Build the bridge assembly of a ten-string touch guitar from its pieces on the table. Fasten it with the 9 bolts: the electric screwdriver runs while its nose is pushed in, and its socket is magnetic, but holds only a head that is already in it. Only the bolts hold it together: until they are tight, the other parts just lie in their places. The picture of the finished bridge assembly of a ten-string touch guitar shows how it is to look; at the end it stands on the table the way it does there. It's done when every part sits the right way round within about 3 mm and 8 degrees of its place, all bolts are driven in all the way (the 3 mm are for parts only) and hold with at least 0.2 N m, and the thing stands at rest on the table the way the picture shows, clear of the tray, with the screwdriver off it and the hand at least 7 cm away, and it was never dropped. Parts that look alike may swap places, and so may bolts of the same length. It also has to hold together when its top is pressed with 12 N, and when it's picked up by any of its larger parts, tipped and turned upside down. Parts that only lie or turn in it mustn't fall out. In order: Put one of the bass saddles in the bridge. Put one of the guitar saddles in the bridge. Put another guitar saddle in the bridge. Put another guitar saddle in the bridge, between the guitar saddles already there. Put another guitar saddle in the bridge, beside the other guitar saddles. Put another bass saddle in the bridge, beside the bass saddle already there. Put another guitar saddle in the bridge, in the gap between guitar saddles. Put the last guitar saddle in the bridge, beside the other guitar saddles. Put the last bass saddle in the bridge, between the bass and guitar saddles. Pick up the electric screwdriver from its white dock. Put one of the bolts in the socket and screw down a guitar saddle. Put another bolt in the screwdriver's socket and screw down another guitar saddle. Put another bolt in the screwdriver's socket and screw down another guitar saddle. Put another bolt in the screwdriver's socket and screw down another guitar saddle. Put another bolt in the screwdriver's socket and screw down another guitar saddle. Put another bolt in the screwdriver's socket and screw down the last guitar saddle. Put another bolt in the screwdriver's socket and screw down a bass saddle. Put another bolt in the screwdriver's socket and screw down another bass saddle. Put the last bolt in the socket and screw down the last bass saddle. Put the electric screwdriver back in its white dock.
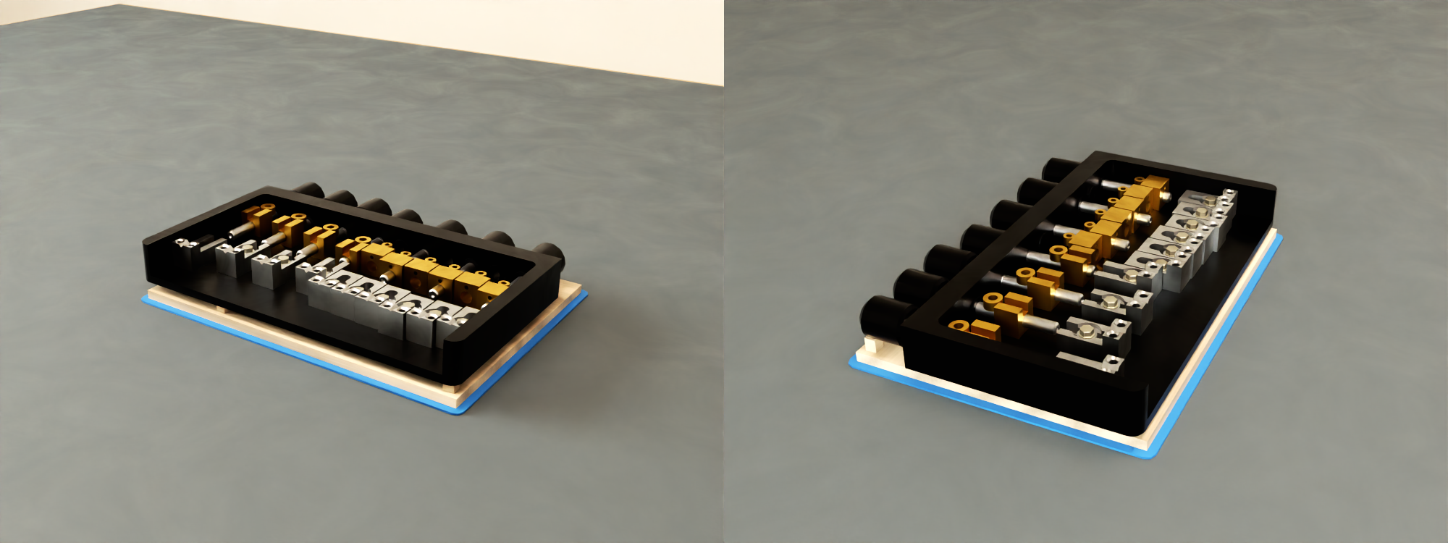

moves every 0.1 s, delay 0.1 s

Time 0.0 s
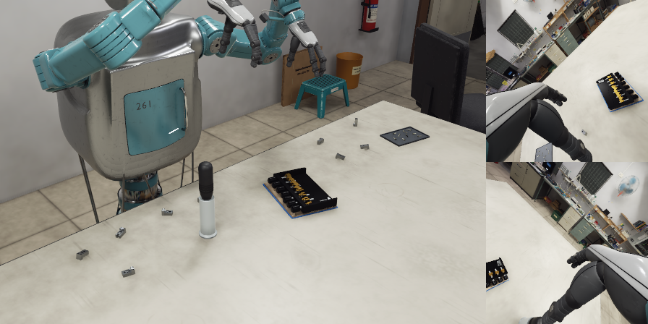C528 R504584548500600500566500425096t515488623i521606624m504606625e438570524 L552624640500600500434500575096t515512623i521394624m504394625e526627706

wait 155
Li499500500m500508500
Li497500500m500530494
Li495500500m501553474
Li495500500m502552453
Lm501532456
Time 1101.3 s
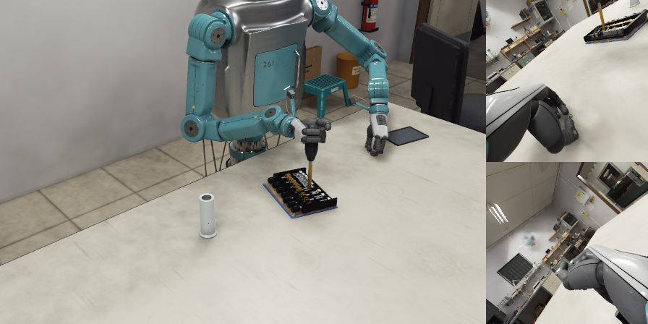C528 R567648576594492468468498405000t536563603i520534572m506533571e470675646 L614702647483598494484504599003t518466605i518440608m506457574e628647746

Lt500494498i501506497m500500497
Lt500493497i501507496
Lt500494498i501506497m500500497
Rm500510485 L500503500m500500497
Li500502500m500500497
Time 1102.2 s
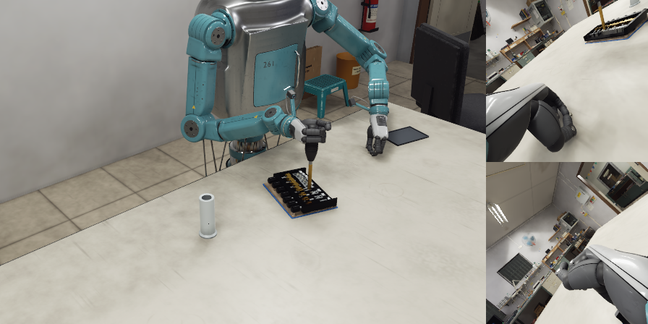C528 R567648576594492468468498405000t536563603i520534572m506533571e470675646 L614703647483598493484504599000t518460603i519447605m507457567e628647746

Rm500511486 L500501501
L500499501i501505498m500499498
L500496500t500495498
L500493500i501506497
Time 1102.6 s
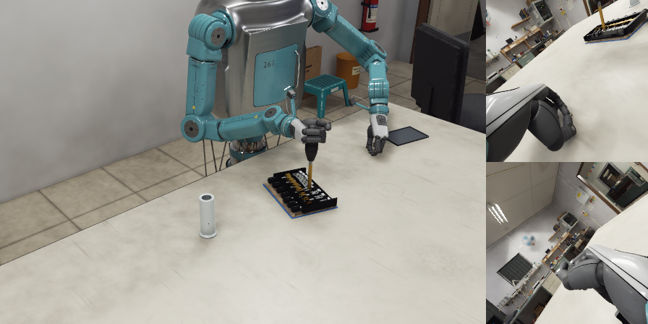C528 R567648576594492468468498405000t536563603i520534572m506533571e470675646 L614702647483598494484503599000t518459604i520446606m507456564e628647746

L500490500t501494497m500499499
L500489500
L500492500
hold
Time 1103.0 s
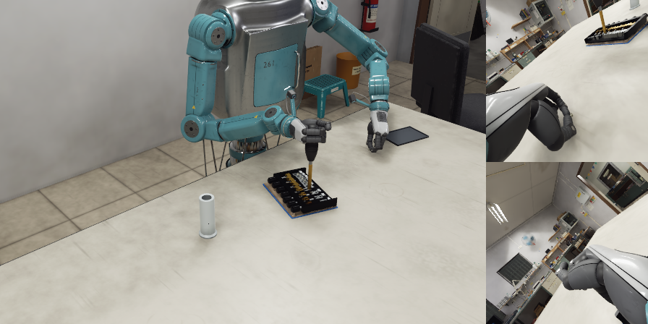C528 R567648576594492468468498405000t536563603i520534572m505533571e470675646 L614699648483598494483503599000t518460605i520447607m507455563e629646746

hold
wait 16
Lt501493497
hold
hold
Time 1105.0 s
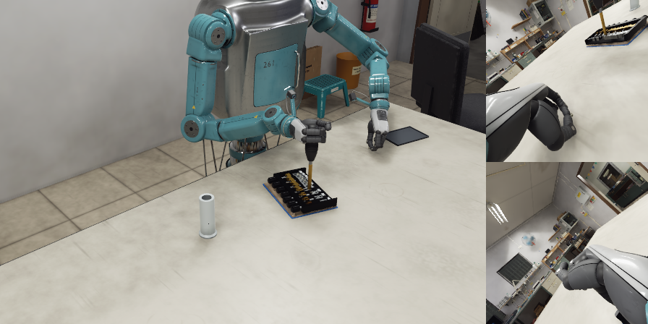C528 R567648576594493468468498405000t536563603i520534572m505533571e470675646 L614698648483598494483503599000t518459605i520447607m507455563e630645746

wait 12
L501499499
R500498500 L506495492500496500500
R500496501 L513489485500492500500
R501490501 L518483477500488501500
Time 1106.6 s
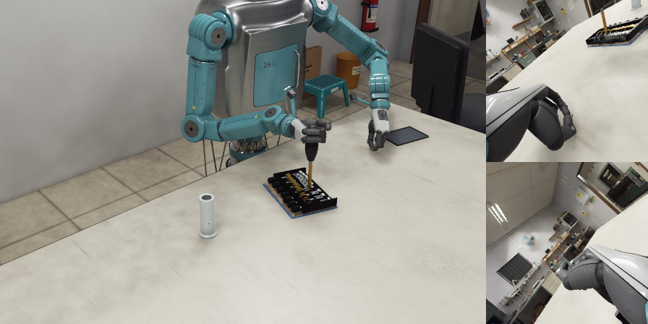C528 R567648576594493468468498405000t536563603i520534572m505533571e470675646 L615697646483598493481503598000t518459605i520447607m507455563e630646745

R502483503 L520479472500486502500t502494496
R504479504501499500500 L518480474498487507500i500506497
R507475506503498498500e506497485 L515483478496489512500
R511473509505497497500 L512486483495490515500
